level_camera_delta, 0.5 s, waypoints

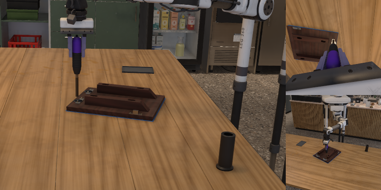R -211 390 1614, 1 100 0, -99 1 -16, 32. Base. Camera 591, 1 31 95, 100 -5 0

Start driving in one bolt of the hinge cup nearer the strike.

R497514515493500498468 B500500500
